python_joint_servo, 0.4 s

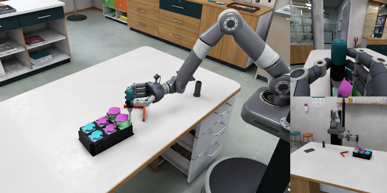R joints -22 43 11 112 111 80 -101, 564 521 226, 30 95 1, 95 -30 0, 30, tips 0 -28 175, 30 25 177, 0 25 178, -30 25 178. Torso joints 681. Base. Camera -129 1197 915, 55 -61 -57, -74 -67 1
arm.servo_j([-0.387, 0.758, 0.194, 1.961, 1.941, 1.389, -1.755])
arm.gripper.move(0.030)
arm.move_thumb(0.000, -0.028, 0.175)
arm.move_index(0.030, 0.025, 0.177)
arm.move_middle(0.000, 0.025, 0.178)
arm.move_ring(-0.030, 0.025, 0.178)
torso.move(0.681)
base.move(0.000, 0.000, 0.000)

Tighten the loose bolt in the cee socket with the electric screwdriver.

arm.servo_j([-0.388, 0.767, 0.190, 1.959, 1.941, 1.383, -1.759])
arm.gripper.move(0.015)
arm.move_thumb(0.000, -0.005, 0.167)
arm.move_index(0.030, 0.011, 0.173)
arm.move_middle(0.000, 0.012, 0.174)
arm.move_ring(-0.030, 0.011, 0.173)
